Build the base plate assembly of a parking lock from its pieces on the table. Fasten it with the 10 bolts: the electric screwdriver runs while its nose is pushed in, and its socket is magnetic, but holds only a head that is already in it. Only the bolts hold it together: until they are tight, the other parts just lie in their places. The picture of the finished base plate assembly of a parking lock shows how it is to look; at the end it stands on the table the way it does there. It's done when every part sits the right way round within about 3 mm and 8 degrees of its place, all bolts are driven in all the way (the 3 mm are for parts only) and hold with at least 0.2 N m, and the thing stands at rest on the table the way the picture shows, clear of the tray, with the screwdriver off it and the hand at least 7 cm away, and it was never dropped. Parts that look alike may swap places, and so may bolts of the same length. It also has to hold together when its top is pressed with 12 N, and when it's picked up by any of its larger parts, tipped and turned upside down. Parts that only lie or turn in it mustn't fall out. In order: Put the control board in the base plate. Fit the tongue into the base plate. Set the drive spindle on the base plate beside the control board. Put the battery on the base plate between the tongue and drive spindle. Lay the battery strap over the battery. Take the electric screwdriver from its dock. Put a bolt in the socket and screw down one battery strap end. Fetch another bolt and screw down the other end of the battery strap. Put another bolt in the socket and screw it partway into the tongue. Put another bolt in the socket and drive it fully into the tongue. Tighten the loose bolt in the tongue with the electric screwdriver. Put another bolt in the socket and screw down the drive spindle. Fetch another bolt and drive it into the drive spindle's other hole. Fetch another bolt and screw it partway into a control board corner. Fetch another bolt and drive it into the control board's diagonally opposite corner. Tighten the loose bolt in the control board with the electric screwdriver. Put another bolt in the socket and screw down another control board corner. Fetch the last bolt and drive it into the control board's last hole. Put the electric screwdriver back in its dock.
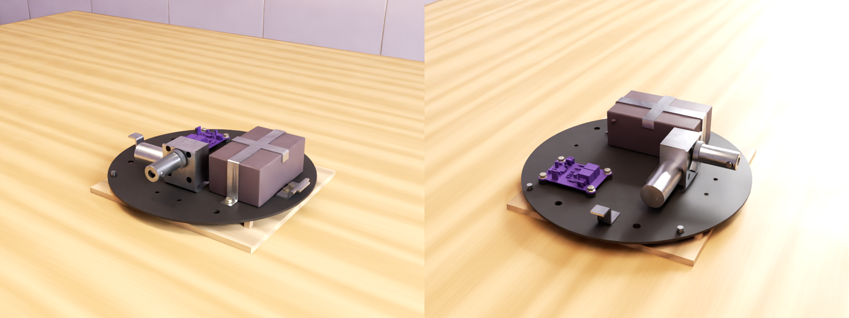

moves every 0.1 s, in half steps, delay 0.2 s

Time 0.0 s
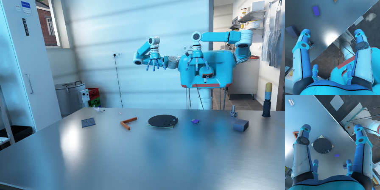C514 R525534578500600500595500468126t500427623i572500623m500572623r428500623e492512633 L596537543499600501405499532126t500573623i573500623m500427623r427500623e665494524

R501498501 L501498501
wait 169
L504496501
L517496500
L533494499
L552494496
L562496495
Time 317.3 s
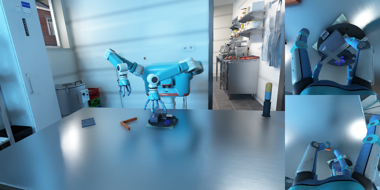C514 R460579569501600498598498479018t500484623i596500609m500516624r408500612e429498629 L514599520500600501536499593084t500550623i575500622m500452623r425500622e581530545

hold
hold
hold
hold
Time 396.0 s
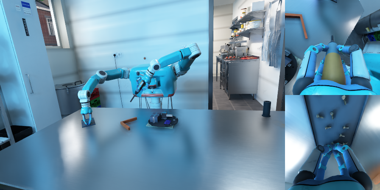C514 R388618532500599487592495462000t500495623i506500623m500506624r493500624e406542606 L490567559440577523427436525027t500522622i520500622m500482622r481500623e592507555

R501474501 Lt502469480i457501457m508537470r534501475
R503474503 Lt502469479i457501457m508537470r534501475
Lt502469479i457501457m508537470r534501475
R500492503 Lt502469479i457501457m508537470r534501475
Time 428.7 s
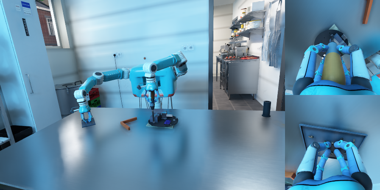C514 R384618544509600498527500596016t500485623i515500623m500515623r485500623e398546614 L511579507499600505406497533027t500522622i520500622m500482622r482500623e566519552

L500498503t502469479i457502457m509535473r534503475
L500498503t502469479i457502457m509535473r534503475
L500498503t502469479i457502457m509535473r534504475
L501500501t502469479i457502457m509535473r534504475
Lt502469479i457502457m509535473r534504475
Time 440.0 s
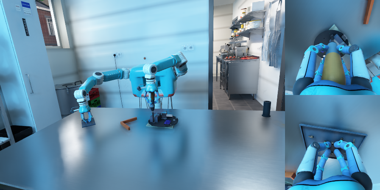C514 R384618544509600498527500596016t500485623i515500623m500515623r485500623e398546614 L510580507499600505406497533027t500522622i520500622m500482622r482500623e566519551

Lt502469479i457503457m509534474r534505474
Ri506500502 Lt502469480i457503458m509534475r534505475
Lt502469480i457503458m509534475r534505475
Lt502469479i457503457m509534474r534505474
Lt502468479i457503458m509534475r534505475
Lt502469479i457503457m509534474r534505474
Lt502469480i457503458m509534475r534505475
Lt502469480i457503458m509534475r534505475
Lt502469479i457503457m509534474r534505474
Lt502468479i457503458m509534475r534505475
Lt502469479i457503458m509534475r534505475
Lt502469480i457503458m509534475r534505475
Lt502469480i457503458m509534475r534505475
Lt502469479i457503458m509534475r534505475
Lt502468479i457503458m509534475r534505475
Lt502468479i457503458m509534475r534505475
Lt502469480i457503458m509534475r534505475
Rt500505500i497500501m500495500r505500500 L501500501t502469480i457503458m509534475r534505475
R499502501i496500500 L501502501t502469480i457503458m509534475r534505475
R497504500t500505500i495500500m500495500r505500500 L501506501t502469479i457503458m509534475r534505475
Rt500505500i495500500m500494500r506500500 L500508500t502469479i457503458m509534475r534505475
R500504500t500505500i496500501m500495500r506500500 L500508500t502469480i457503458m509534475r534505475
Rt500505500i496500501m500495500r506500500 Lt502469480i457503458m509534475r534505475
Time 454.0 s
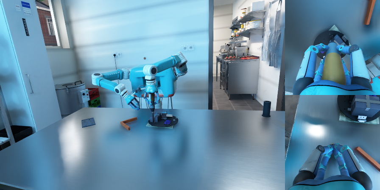C514 R483607562563575479429544445000t500496623i505500623m500506623r493500624e395548616 L510582507498600505406497533027t500522622i520500622m500482622r481500623e566520551

Lt502469479i457504458m509534476r535505474
Lt502469479i457504458m509534476r535505474
Lt502469479i457504458m509534476r535505474
Lt502469479i457504458m509534476r535505474
Lt502469479i457504458m509534476r535505474
Lt502469479i457504458m509534476r535505474
Lt502469479i457504458m509534476r535505474
L501502501t502469479i457504458m509534476r535505474
L501490501t502469479i457504458m509534476r535505474
L500474500t502469479i457504458m509534475r535505474
R501496501 L500456497t502468478i457504458m509534475r535505474
L499434501500500503500t502468478i457504458m509534475r535505474
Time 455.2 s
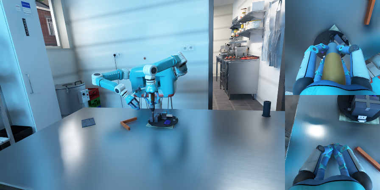C514 R483607561563575479429544445000t500496623i505500623m500506623r493500624e395548616 L510581507499600506406497533027t500522622i520500622m500482622r481500623e565520552

L501440521501500510500t502468479i457504458m509534475r535505474
L505454542504498518500t502469479i457504458m509534475r535505474
L512476567507498527500t502469479i457504458m509534475r535505474
L516494585511500534500t502468478i457504458m509534475r535505474e612470503
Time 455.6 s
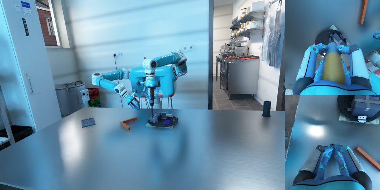C514 R483606561563575479429544445000t500496623i505500623m500506623r493500624e395548616 L510570509494600507406492533027t500522622i520500622m500482622r481500623e571513553

L516502596511500537500t502468478i457504458m509534475r535505474
L515500601511498540500t502468478i457504458m509534475r535505474
L516500602511498540500t502469479i457504458m509534475r534505474
L516502599512500538500t502469479i457504458m509534475r534505474
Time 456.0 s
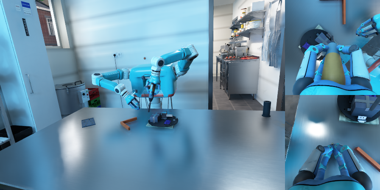C514 R484606561563575479429544445000t500496623i505500623m500506623r493500624e395548616 L512570528469594513411466530027t500522622i520500622m500482622r481500623e596509554

L510506588511500534500t502468478i457504458m509534475r534505474e573514515
L505508571508500528500t502468478i457504458m509534475r534505475
L497512545505500517500t502468478i457504458m509534475r534505475
L490516521t502468479i457504459m509534475r534505475
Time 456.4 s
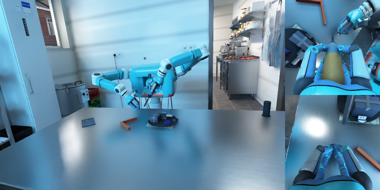C514 R484606561563575479429544445000t500496623i505500623m500506623r493500624e395548616 L514571548445581519423442526027t500522622i520500622m500482622r481500622e613511558

L491510508501500501500t502468479i457504459m509534475r534505475
Lt502468478i457504458m509534475r534505475
Lt502468478i457504458m509534475r534505475
Lt502468478i457504458m509534475r534505475
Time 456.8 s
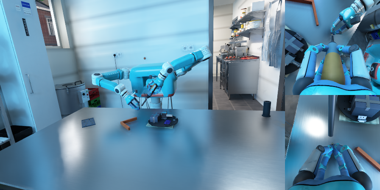C514 R483607561563575479429544445000t500496623i505500623m500506623r493500624e395548616 L512574553441578521426437525027t500522622i520500622m500482622r481500622e612513557

Lt502468479i457504459m509534475r534505475
Lt502468479i457504459m509534475r534505475
Lt502468478i457504458m509534475r534505475
Lt502468478i457504458m509534475r534505475
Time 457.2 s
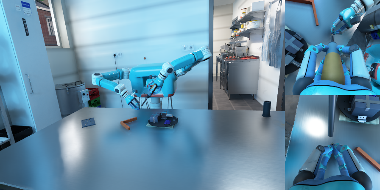C514 R483606561563575479429544445000t500496623i505500623m500506623r493500624e395548616 L512574553441578521426437525027t500522622i520500622m500482622r481500622e612513557

Lt502468478i457504458m509534475r534505475
Lt502468479i457504459m509534475r534505475
Lt502468479i457504459m509534475r534505475
Lt502468478i457504458m509534475r534505475
Lt502468478i457504458m509534475r534505475
Lt502468478i457504458m509534475r534505475
Lt502468479i457504459m509534475r534505475
Lt502468478i457504458m509534474r534505475
Lt502468478i457504458m509534474r534505475
Lt502468478i457504458m509534474r534505475
Lt502468479i457504459m509534475r534505476
Lt502468479i457504459m509534475r534505476
Lt502468478i457504458m509534474r534505475
Lt502468478i457504458m509534474r534505475
Lt502468478i457504458m509534474r534505475
Lt502468479i457504459m509534475r534505476
Lt502468479i457504459m509534475r534505476
Lt502468478i457504458m509534474r534505475
Lt502468478i457504458m509534474r534505475
L497496503t502468478i457504458m509534474r534505475
L490500501t502468479i457504459m509534475r534505476
L484504501499500499500t502468479i457504459m509534475r534505476
L486508503t502468478i457504458m509534474r534505475
L489506503t502468478i457504458m509534474r534505475
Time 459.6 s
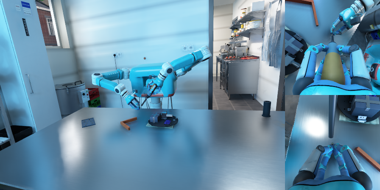C514 R484606562563575479429544445000t500496623i505500623m500506623r493500624e395548616 L511575552441578521426437525027t500522622i520500622m500482622r481500622e610513556

L493504501t502468478i457504458m509534474r534505475
L496502501t502468479i457504459m509534475r534505476
R499496501 L497500503t502468479i457504459m509534475r534505476
L499500504500496500500t502468478i457504458m509534474r534505475
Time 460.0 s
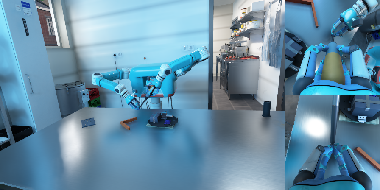C514 R483606561563575479429544445000t500496623i505500623m500506623r493500624e395548616 L508577553441578521426438525027t500522622i520500622m500482622r481500622e608513555

R501496501 L499498504504492499500t502468478i457504458m509534474r534505475
L499496504513482496500t502468478i457504458m509534474r534505475
L500496503526466492500t502468479i457504459m509534475r534505476
L500496503534454489500t502468479i457504459m509534475r534505476
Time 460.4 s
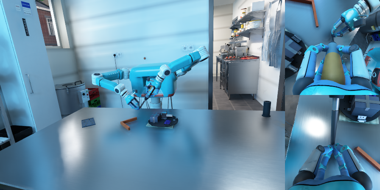C514 R483606561563575479429544446000t500496623i505500623m500506623r493500624e395548616 L508578553441578520424438520027t500522622i520500622m500482622r481500622e607512555

L499496504535450488500t502468479i457504459m509534475r534505476
L499496504535450488500t502468479i457504459m509534475r534505476
L501496504535448488500t502468479i457504459m509534475r534505476e486472511
L501494504537448486500t502468478i457504459m509534475r534505476
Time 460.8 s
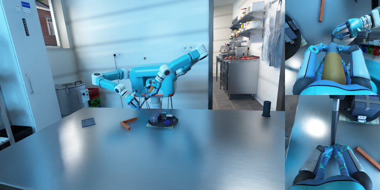C514 R483606561563575479429544445000t500496623i505500623m500506623r493500624e395548616 L508578553441579519419445478027t500522622i520500622m500482622r482500622e605508557

L500494503538448488500t502468479i457504459m509534475r534505476
L499494501538446488500t502468479i457504459m509534475r534505476
L499496501540444486500t502468479i457504459m509534475r534505476
L500496503527460490500t502468479i457504459m509534475r534505476
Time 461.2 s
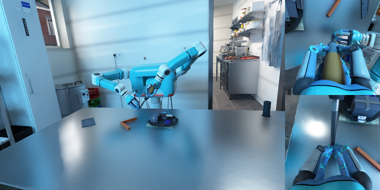C514 R483606561563575479429544445000t500496623i505500623m500506623r493500624e395548616 L508578554441579518436469429027t500522622i520500622m500482622r482500622e602503559

L500496503496504501500t502468479i457504459m509534475r534505476
L501496501472540511500t502468479i457504459m509534475r534505476
L503498500463554514500t502468479i457504459m509534475r534505476
L501498501460556514500t502468479i457504459m509534475r534505476e511520492
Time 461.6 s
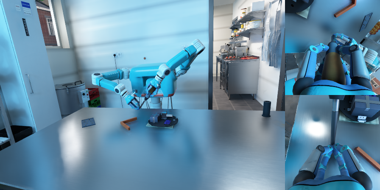C514 R483606561563575479429544445000t500496623i505500623m500506623r493500624e395548616 L507577554442579518441474424027t500522622i520500622m500482622r482500622e602502559

L501496501460554514500t502468479i457504459m509534475r534505476
L503496503462554515500t502468479i457504459m509534475r534505476
L501496501462554515500t502468479i457504459m509534475r534505476
L501498501460554514500t502468478i457504459m509534475r534505476
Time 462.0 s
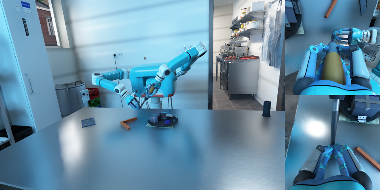C514 R483606561563575479429544445000t500496623i505500623m500506623r493500624e395548616 L508578553441579519420447471027t500522622i520500622m500482622r482500622e605507557

L501496501460556514500t502468478i457504459m509534475r534505476
R497496503 L501496501462556515500t502468479i457504459m509534475r534505476
R497498503 L503496500462554515500t502468479i457504459m509534475r534505476
R496500504 L501496501460554514500t502468479i457504459m509534475r534505476e504518493
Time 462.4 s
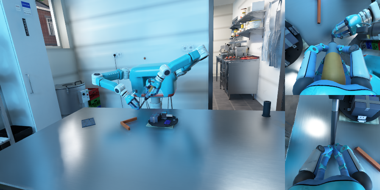C514 R483606561563575479429544445000t500496623i505500623m500506623r493500624e395548617 L508578553441578520423438515027t500522622i520500622m500482622r481500622e607514555

R494504506 L501496501462554512500t502468479i457504459m509534475r534505476
R491508506 L500494500463552514500t502468478i457504458m509534474r534505475
R489512506 L501496499465548512500t502468478i457504458m509534474r534505475
R487510507i481500487 L500494500473538510500t502468479i457504459m509534475r534505476
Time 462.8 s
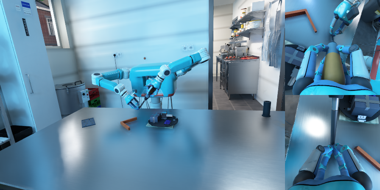C514 R482608562563575479429544445000t500496623i505500623m500506624r493500624e394548618 L508578553442578521449444565027t500522622i520500622m500482622r481500622e609518553

R480510511 L500496503487520504500t502469479i457504459m509534475r534505476
R474508511 L501496501496506501500t502469479i457504459m509534475r534505476
R472502511 Lt502468479i457504459m509534475r534505476
R476498510 Lt502468478i457504459m509534475r534505476
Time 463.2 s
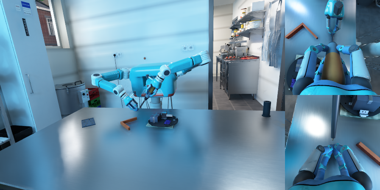C514 R478610564563575479429544445000t500496623i505500623m500506624r493500624e392550621 L508578552442579522464452580027t500522622i520500622m500482622r481500622e609520552

R487498507 Lt502468479i457504459m509534475r534505476
Lt502468479i457504459m509534475r534505476
Lt502468479i457504459m509534475r534505476
Lt502468479i457504459m509534475r534505476
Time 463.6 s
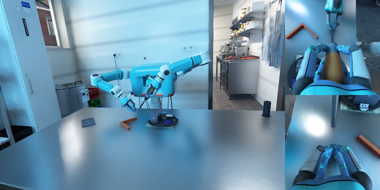C514 R474611565563575479429544445000t500496623i505500623m500506624r493500624e390550624 L508578552442579522464452580027t500522622i520500622m500482622r481500622e609520552

Lt502468479i457504459m509534475r534505476
Lt502468479i457504459m509534475r534505476
Lt502468479i457504459m509534475r534505476
Lt502468479i457504459m509534475r534505476
Lt502468479i457504459m509534475r534505476
Lt502468479i457504459m509534475r534505476
Lt502468479i457504459m509534475r534505476
Lt502468479i457504459m509534475r534505476
Lt502468479i457504459m509534475r534505476
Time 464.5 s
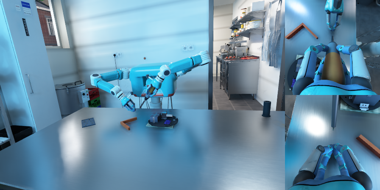C514 R474611565563575479429544445000t500496623i505500623m500506624r493500624e390550623 L508578552442579522464452580027t500522622i520500622m500482622r481500622e609520552

Lt502468479i457504459m509534475r534505476
Lt502468479i457504459m509534475r534505476
Lt502468479i457504459m509534475r534505476
Lt502468478i457504459m509534474r534505476
Lt502468478i457504459m509534474r534505476
Lt502468479i457504459m509534475r534505476
Lt502469479i457504459m509534475r534505476
Lt502468479i457504459m509534475r534505476
Lt502468478i457504459m509534474r534505476
Lt502468478i457504459m509534474r534505476
Lt502468479i457504459m509534475r534505476
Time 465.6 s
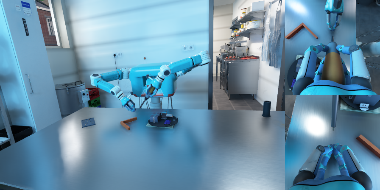C514 R474611565563575479429544445000t500496623i505500623m500506624r493500624e390550623 L508578552442579522464452580027t500522622i520500622m500482622r481500622e609520552

Lt502469479i457504459m509534474r534505476
Lt502468479i457504459m509534475r534505476
Lt502468478i457504459m509534474r534505476
Lt502468478i457504459m509534474r534505476
Lt502468478i457504459m509534474r534505476
Lt502469479i457504459m509534474r534505476
Lt502469479i457504459m509534474r534505476
Lt502468478i457504459m509534474r534505476
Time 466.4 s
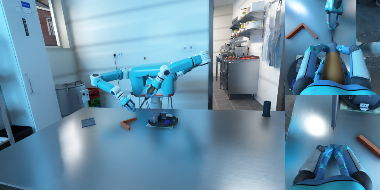C514 R474611565563575479429544445000t500496623i505500623m500506624r493500624e390550623 L508578552442579522464452580027t500522622i520500622m500482622r481500622e609520552

Lt502468478i457504459m509534474r534505476
Lt502468478i457504459m509534474r534505476
Lt502469479i457504459m509534474r534505476
Lt502469479i457504459m509534474r534505476
Lt502468478i457504459m509534474r534505476
Lt502468478i457504459m509534474r534505476
Lt502468478i457504459m509534474r534505476
Lt502468479i457504459m509534474r534505476
Lt502469479i457504459m509534474r534505476
Lt502468478i457504458m509534474r534505476
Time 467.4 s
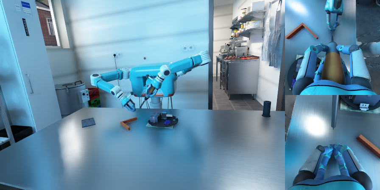C514 R474611565563575479429544445000t500496623i505500623m500506624r493500624e390550623 L508578552442579522464452580027t500522622i520500622m500482622r481500622e609520552

Lt502468478i457504459m509534474r534505476
Lt502468478i457504459m509534474r534505476
Lt502468479i457504459m509534474r534505476
R494494503501502501500t500512492i483500488m500480487r521500486 L504490501t502469479i457504459m509534474r534505476
R483490505503506500500t500504496i492500494m500490493r511500492 L509480497500498497500t502468478i457504458m509534474r534505476
R469488505513518499500t500494499i504500499m500503498r498500497 L516466490499488490500t502468478i457504459m509534474r533505476
R450490501528538497500t500490500i509500500m500508499r492500499 L519452482499476479500t502468478i457504459m509534474r533505476
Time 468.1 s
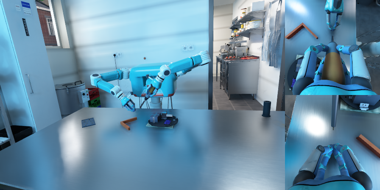C514 R473610565562575479428544447000t500496623i505500623m500506624r493500624e389549625 L508577552442579522464452580027t500522622i520500622m500482622r481500622e610520553

R439494495541556499500t500491501 L521448473499466470500t502468479i457504459m509534474r534505476e481436524
R431496492548566498500m500506501 L522454468499460465500t502469479i457504459m509534474r533505476
R429494491550572496500m500503501e494464514 L522464468499458462500t502468478i457504458m509534474r533505476
R429490491550574496500i502500501 L520476466499458462500t502468478i457504459m509534474r533505476
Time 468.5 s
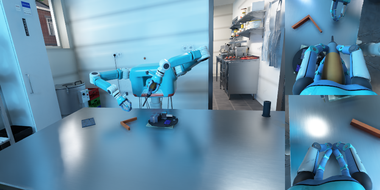C514 R460609564555581478417555492014t500486623i513500622m500513622r486500623e386544629 L514568546457590509437463568027t500522622i520500622m500482622r481500622e606508557

R429488494548574498500 L520488466499458462500t502468478i457504459m509534474r533505476
R429494494547576499500 L522500468499460462500t502468479i457504459m509534474r533505476
R428492492544576499500 L516508470496466467500t502468478i457504458m509534474r533505476
R427494494541578499500 L510526479497476477500t502468478i457504458m509534474r533505476
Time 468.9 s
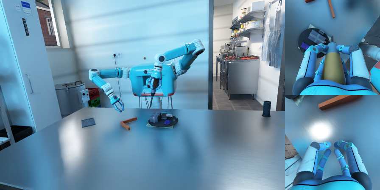C514 R446608562546587480428549550016t500485623i515500623m500514623r485500623e386537631 L518566539480598500413483547027t500522622i520500622m500482622r481500622e596499559

R425496492538580499500e504476501 L504538487500486489500t502468478i457504458m509534474r533505476
R428496489537582500500 L503538494t502468478i457504458m509534474r533505476e486518494
R431496489535582502500 L501528499499500499500t502468478i457504458m509534474r533506476
R429492491531582503500 L497516500t502468478i457504458m509534474r533506476
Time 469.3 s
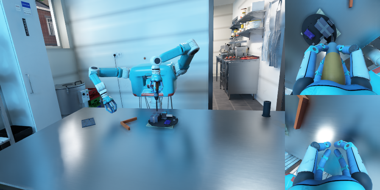C514 R429608559535592484473527593016t500485623i515500623m500514623r485500623e386532632 L521573534495600498405496532027t500522622i520500622m500482622r481500622e589502558

R429498494528584503500 L500514500t502468478i457504458m509534474r533506476
R429496491525584503500 L501504499t502468478i457504458m509534474r533506476
R431492492524584504500 L500498503t502468478i457504459m509534474r533506476
R431492495523586506500 Lt502468479i457504459m509534475r533506477
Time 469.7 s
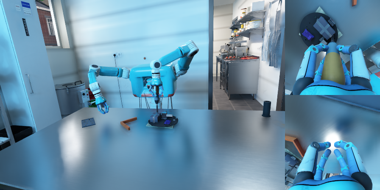C514 R413608556524596487535504594016t500485623i515500623m500514623r485500623e388529631 L520578533496600497406497533027t500522622i520500622m500482622r481500622e588502557

R429494494520586506500 Lt502468478i457504458m509534474r533506476
R428496492518586507500 Lt502468478i457504459m509534474r533506476
R435500494517580506500 Lt502468478i457504459m509534474r533506476
R448508495514566506500 L501494501t502468478i457504459m510534474r533506476
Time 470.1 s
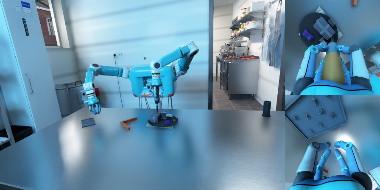C514 R396607555513599491585494553016t500485623i515500623m500514623r485500623e390528628 L520578533495600497406497533027t500522622i520500622m500482622r481500622e588502557

R463518497508546506500 Lt502468478i457504459m510534474r533506476
R482522498503522503500 Lt502468478i457504459m510534474r533506476
R493518501501506501500 Lt502468478i457504459m510534474r533506476
R499508501 Lt502468478i457504459m510534474r533506476
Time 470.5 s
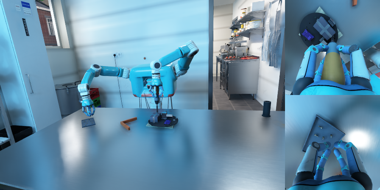C514 R386610554506600496599494512016t500485623i515500623m500514623r485500623e392530623 L520578533495600497406497533027t500522622i520500622m500482622r481500622e588502557

R501500501500500500500 Lt502468478i457504459m510534474r533506476
Lt502468478i457504459m510534474r533506476
Lt502468478i457504459m510534474r533506476
Lt502468478i457504459m510534474r533506476
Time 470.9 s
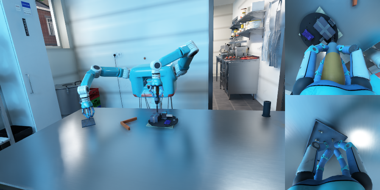C514 R385612554506600496599494510016t500485623i515500623m500514623r485500623e392531623 L520578533495600497406497533027t500522622i520500622m500482622r481500622e588502557

Lt502468478i457504459m510534474r533506476
Lt502468478i457504459m510534474r533506476
Lt502468478i457504459m510534474r533506476
Lt502468478i457504459m510534474r533506476
Lt502468478i457504459m510534474r533506476
Lt502468478i457504459m510534474r533506476
Lt502468478i457504459m510534474r533506476
Lt502468478i457504459m510534474r533506476
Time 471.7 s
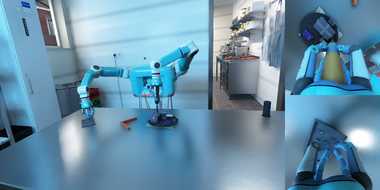C514 R385612554506600496599494511016t500485623i515500623m500514623r485500623e392531623 L520578533495600497406497533027t500522622i520500622m500482622r481500622e588502557

Lt502468478i457504459m510534474r533506476
Lt502468478i457504459m510534474r533506476
Lt502468479i457504459m510534475r533506477
Lt502468479i457504459m510534475r533506477
Lt502468478i457504459m510534474r533506476
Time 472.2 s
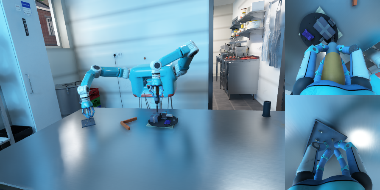C514 R385612554506600496599494511016t500485623i515500623m500514623r485500623e392531623 L520578533495600497406497533027t500522622i520500622m500482622r481500622e588502557

Lt502468478i457504459m510534474r533506476
Lt502468478i457504459m510534474r533506477
R501500501e504496496 L501496501t502468478i457504459m510534474r533506477
R503506500 L501498501t502468478i457504459m510534474r533506477
R501510499 L501500501t502468478i457504459m510534474r533506476
R503514500 L503500503t502468478i457504459m510534474r533506477
